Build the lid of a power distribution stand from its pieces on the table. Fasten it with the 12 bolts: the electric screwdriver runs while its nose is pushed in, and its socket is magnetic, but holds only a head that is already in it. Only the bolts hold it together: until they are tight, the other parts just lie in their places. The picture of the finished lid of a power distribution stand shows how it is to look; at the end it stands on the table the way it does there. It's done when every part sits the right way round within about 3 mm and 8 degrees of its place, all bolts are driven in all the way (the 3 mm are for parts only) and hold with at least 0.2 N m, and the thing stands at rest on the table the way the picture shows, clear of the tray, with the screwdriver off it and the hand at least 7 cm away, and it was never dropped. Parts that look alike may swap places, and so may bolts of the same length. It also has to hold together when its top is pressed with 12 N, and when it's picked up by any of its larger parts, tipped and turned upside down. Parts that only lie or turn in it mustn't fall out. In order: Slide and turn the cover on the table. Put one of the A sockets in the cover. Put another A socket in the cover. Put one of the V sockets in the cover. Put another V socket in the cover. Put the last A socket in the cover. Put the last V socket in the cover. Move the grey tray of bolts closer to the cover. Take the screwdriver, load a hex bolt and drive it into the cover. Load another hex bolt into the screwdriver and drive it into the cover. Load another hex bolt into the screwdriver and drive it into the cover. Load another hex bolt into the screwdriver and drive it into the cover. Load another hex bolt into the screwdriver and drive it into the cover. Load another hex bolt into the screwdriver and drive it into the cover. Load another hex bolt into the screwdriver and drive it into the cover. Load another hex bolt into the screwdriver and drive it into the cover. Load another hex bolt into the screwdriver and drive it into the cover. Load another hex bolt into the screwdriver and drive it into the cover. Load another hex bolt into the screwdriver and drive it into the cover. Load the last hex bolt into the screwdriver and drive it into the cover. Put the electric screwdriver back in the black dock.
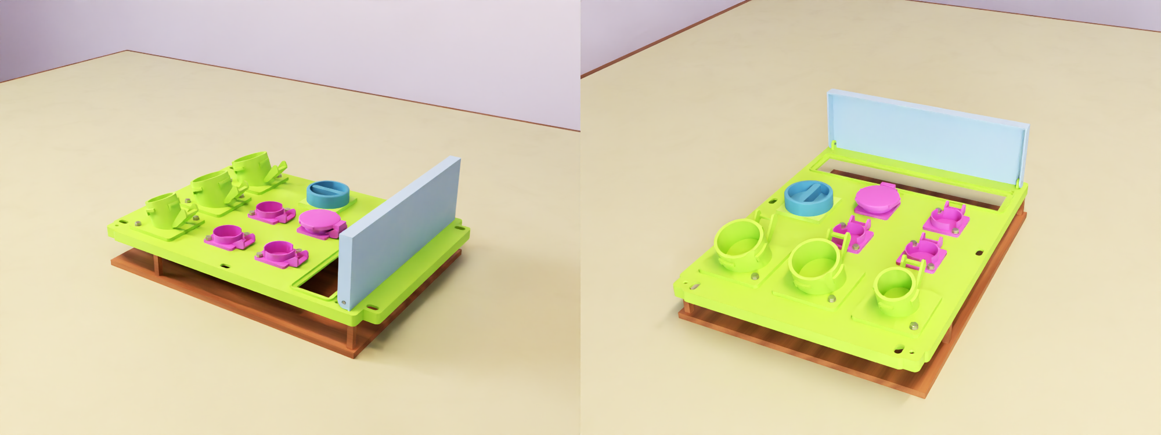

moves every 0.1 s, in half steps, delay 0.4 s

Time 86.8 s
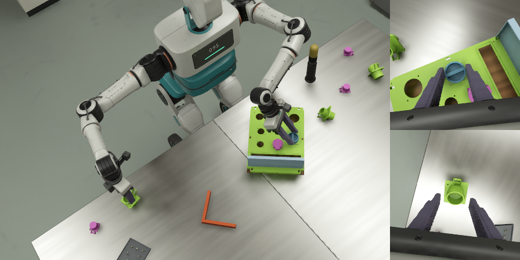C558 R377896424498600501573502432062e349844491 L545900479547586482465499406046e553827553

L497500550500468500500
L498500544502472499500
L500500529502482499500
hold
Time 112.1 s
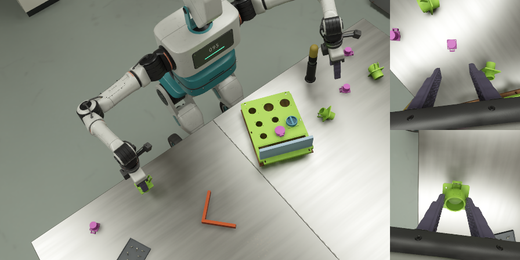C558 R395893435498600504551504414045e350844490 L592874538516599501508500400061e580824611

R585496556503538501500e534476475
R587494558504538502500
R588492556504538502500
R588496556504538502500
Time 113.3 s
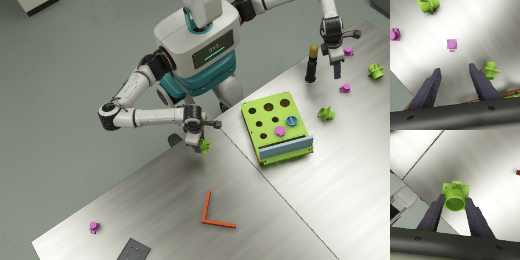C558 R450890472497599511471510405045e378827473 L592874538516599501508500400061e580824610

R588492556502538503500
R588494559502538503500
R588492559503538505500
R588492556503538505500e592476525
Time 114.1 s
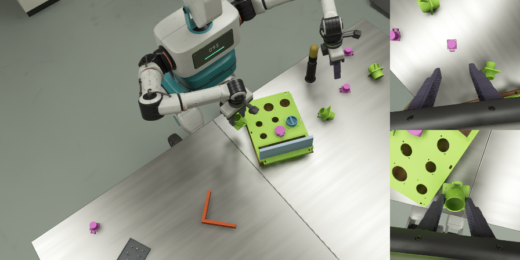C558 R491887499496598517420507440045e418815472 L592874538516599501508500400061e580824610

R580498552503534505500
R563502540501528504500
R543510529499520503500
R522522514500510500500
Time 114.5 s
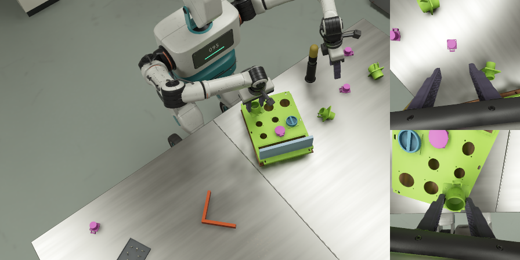C558 R510885511495598519406502465045e438811479 L592874538516599501508500400061e580824610

R508528504
hold
R500504500500500500500
hold
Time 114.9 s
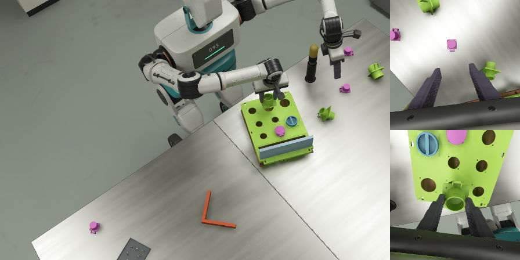C558 R522887520496598521401499483045e452812488 L592874538516599501508500400061e580824610

hold
hold
hold
hold
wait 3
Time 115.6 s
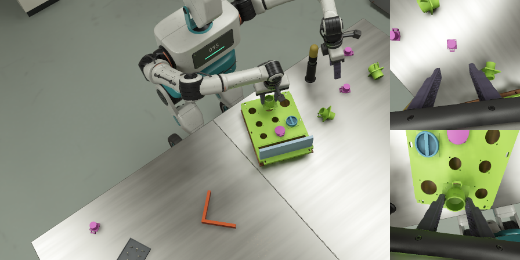C558 R523890520496598521401499484045e453814488 L592874538516599501508499400061e580824611

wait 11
R500502500
R501508502
R499512503
R499512503
R500510500
R501510502502500499500
R500508500
R500504493
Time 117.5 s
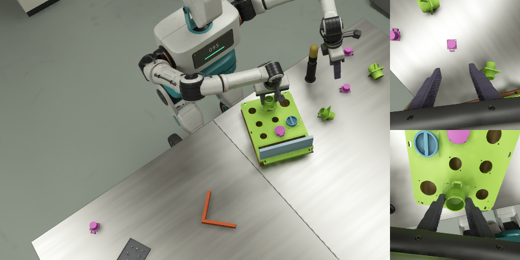C558 R523892520496598521401499484045e454815488 L592874538516599501508499400061e580824611

R501502490497500499500
R501502497492500498500
R499504503483500497500
R499504506482500498500
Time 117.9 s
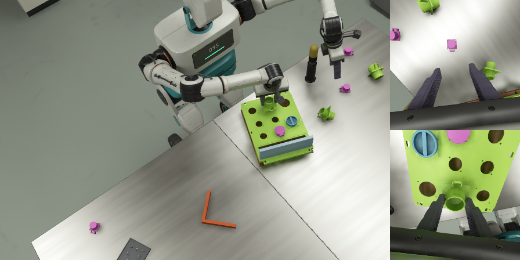C558 R523894520496598522401500484045e454816487 L592874538516599501508499400061e580824611

R499504506484500498500
R499504506487500499500
R501504504489500498500
R501504504492500498500
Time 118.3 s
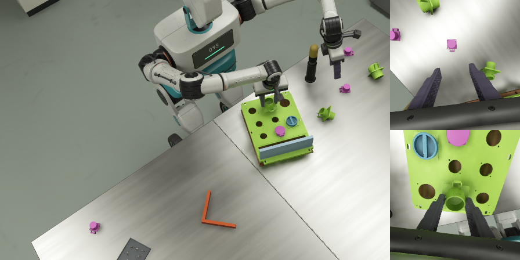C558 R523895520498599513401500484045e454814488 L592874538516599501508499400061e580824611

R499506506493500497500
R499506506494500499500
R499508506496500501500
R499510503497500499500
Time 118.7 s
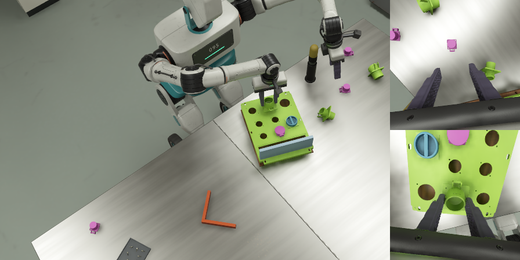C558 R523895520499600505401500484045e455810492 L592874538516599501508500400061e580824610

R499510503
R498508501
R499510503
R499512503
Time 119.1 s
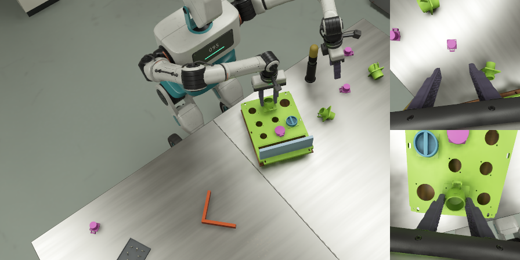C558 R522897521500600499401499484045e456808494 L592874538516599501508500400061e580824610

R501512502
R500510500
hold
hold
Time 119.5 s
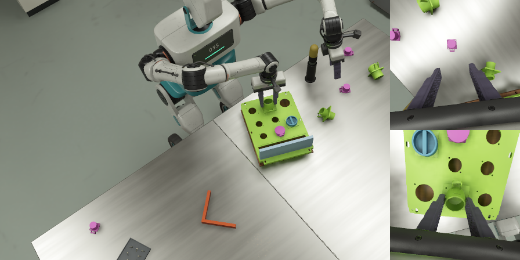C558 R522900522500600499401500484045e456809494 L592874538516599501508500400061e580824611

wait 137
R499504498500500500514
R499504498500500500509
hold
hold
hold
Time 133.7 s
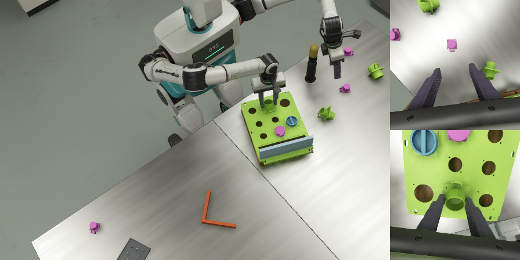C558 R522901522500600499401500484045e457810494 L592874538516599501508499400061e580824611

R500498500
R500492500
R501474502
R497458499 L495504496501506497488
R489454495500498500500 L487512487498520489500
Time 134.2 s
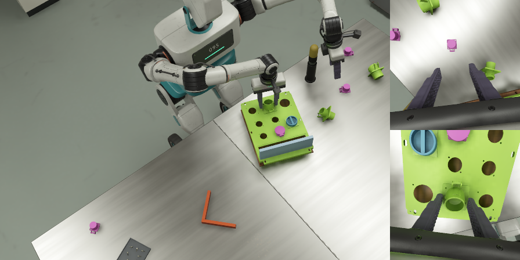C558 R522901522500600499401500484054e457810494 L592874538516599501508500400061e580824611

R472462483499494503490e471476493 L476522478497536481500
R448482465499488506500 L464532468496550469500
R427500452500484507500 L456540460499560462500
R415506444501482509500 L454540456503564457500
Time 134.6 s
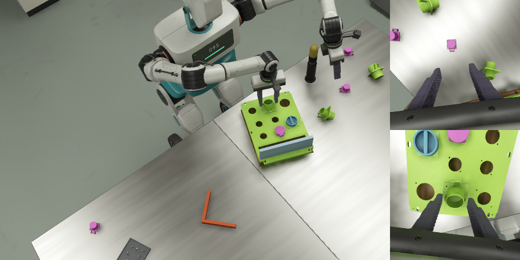C558 R522896522500600499401500484054e456808494 L591874537517599501506500400061e580824610

R412506441501480509500 L454538456506562455500
R414506440501480509500 L454538456511560452500e491492443
R415506437501480509500 L454538456514556450500
R412506436501480509500e424506469 L454534456518552447500
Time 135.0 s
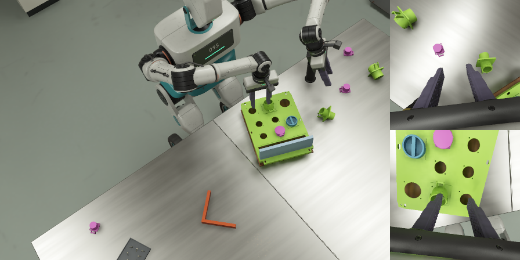C558 R511891515497600499403497476054e446804489 L584881531536592489470501405049e580825610

R413504438501480509500 L458530463518544452500
R415506441501480509500 L467522472515532461500
R415508444501480509500 L479514483511522473500
R413506442502482511500 L490506492
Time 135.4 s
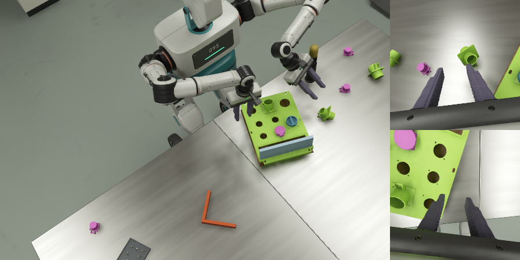C558 R492893502492600499408492461044e429806479 L574889521560576473435526428049e579824597

R414504440502482511500
R414504440501480509500e426516497 L502500499500500500500
R412506441503480508500
R412506441504480509500
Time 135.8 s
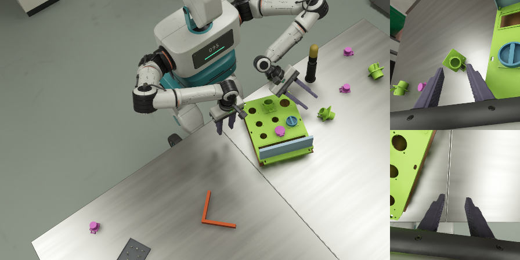C558 R475894490487599499415489449044e411809474 L566894515571560464431552449049e573824580

R412508441502480511500
R412506441502482511500
R411506439504482509500e438524515
R411504439504480509500
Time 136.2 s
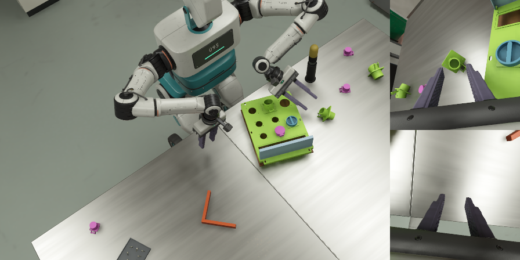C558 R454895475481598499425485435044e393814473 L566894514572558463431555452049e572824579

R414502440504480509500
R415504441504482509500
R412506441504482509500
R412504441504480509500
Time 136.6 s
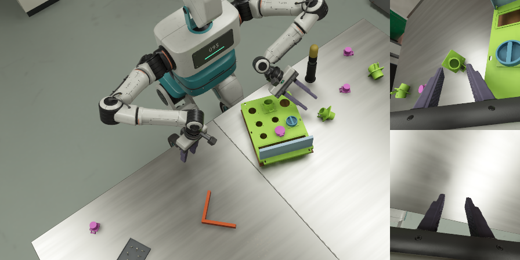C558 R434897462475597499437483425044e378820475 L566895514572559463431555452049e572824579

R413504438506480508500
R413504435506482508500
R413506435504482509500
R414506440504482509500
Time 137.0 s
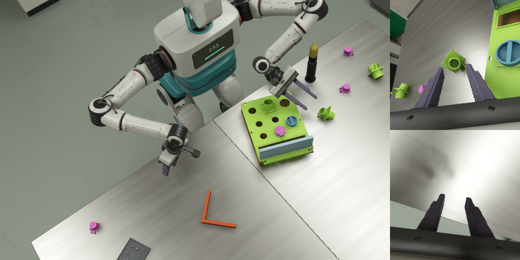C558 R415898450469595499450483415044e366828479 L566895514572559463431555452049e572824579

R415504441506482508500
R415504437507482510500
R413506435505480511500
R415504437504480509500
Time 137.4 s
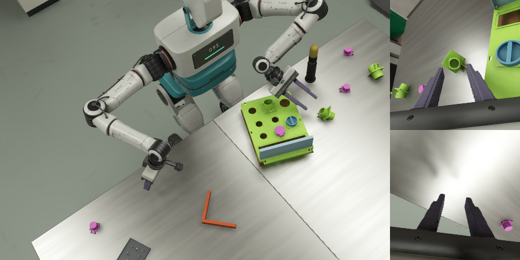C558 R395899436465594499463485408044e360834482 L566895514572559463431555452049e572824579

R416504439506482508500e506512494
R415506437507482510500
R415506434507482510500
R416502436506482508500
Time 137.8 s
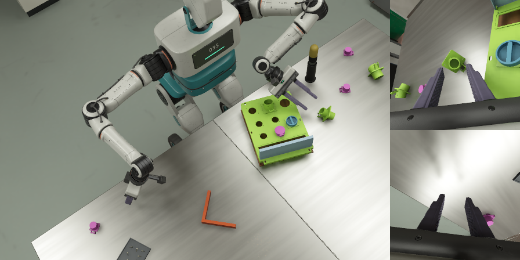C558 R379901425460592499475489404044e358836483 L566895514572559463431555452049e572824579

R423500443506482508500
R440500453504486507500
R462498465501492504500
R485498481
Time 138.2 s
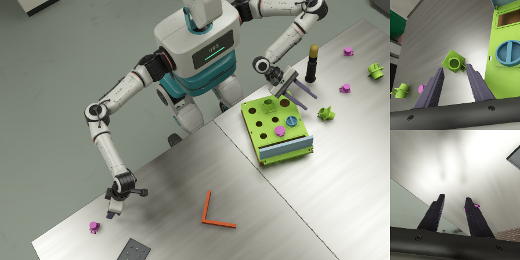C558 R357902411454589499491494401044e360838481 L566895514572559463431555452049e572824579

hold
R502498496498498501500
hold
R502500499
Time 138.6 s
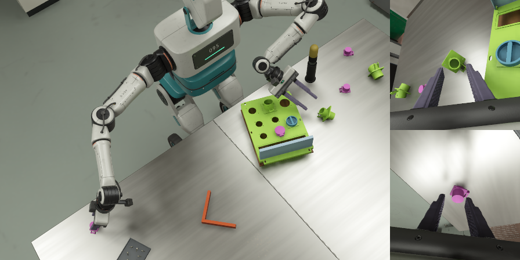C558 R343903401451587499501499400044e367838477 L566895514572559463431555452049e572824579

hold
hold
hold
hold
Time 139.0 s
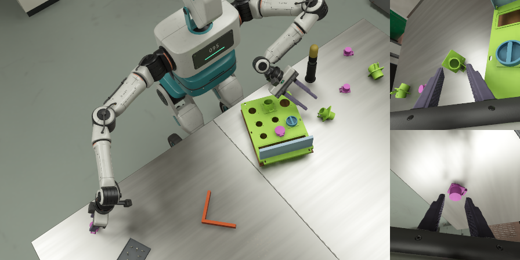C558 R343902400450587498502498400044e367838477 L566895514572559463431555452049e572824579

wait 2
L506504498
L517512493
L527522489
L533526488
L533526485
L533526485
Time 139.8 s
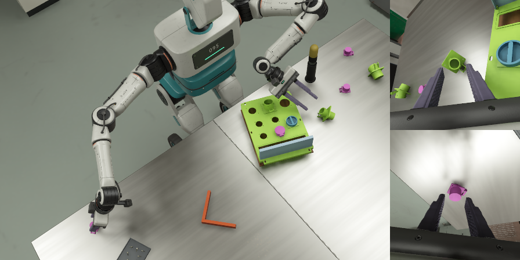C558 R343903400450587497502498400044e367838477 L566895514572558463431555452049e573824580

L530522484
L524520486500500500500
L516514492
L507506496
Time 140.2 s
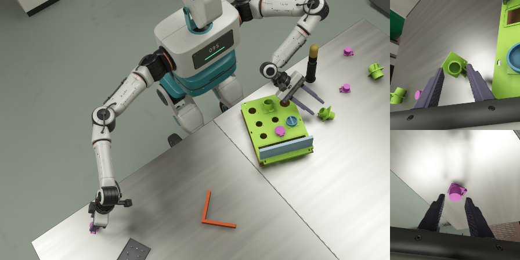C558 R343902400450587497502498400044e367838477 L573900511572559463431555452049e574827581

hold
hold
L500500500500500500472
hold
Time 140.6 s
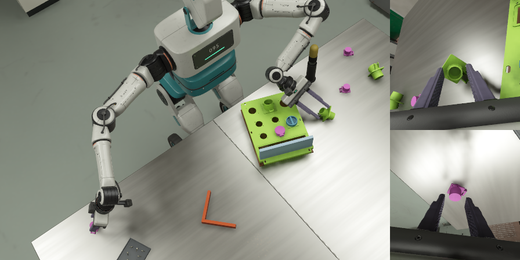C558 R343902400450587497502498400044e367838477 L579904508572559464432555452049e575830581

hold
hold
hold
hold
hold
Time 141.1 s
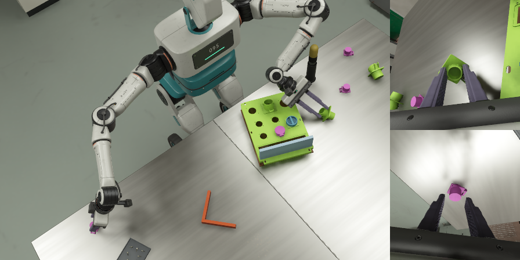C558 R343902400450587497502498400044e367838477 L579904508573558464432555452033e575830581

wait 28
L500496500
L497478499499498503500
L490456499496496505500
L476442504489488512500
L461436507482476519500
L440438507474464529500
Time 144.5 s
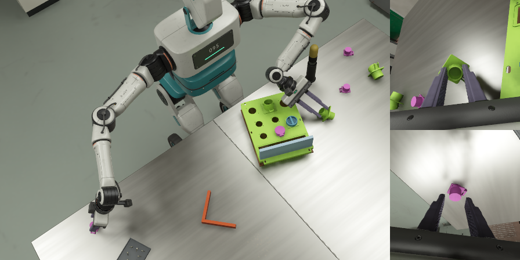C558 R343902400450587497502498400044e367838477 L579904508572559464432555452033e575830581

L422442506468456536500
L416444508466450539500e478476471
Re499506498 L415448509466446539500e467448472
L407458509466440539500e454434471
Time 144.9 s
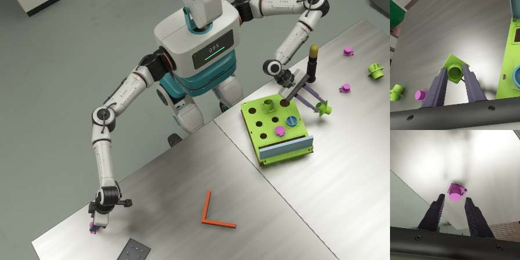C558 R343902400450587497502498400044e367838477 L575895509570562465431547444033e575825584

L401470511469436540500e452446467
L400482512471434539500e452454467
L402492512471430536500
L403506510475428534500e459486460
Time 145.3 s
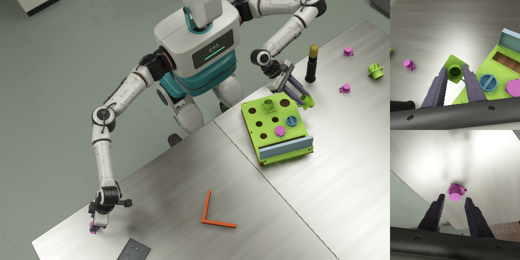C558 R343902400450587497502498400044e367838477 L556880511562574473452508413033e570818578

L403518507479426533500
L401526506481426529500
L405530508483428526500
L421530507487438521500
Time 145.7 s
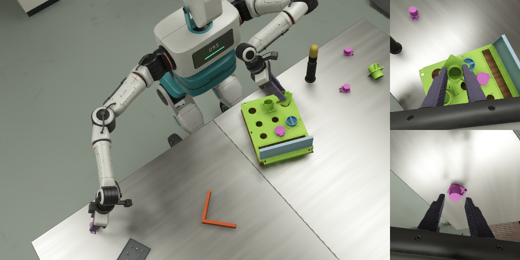C558 R343902400450587497502498400044e366838477 L537876514552584482495482402033e559807571

L441528506491454516500
L466532503497474509500
L487534502499490503500
L497522499
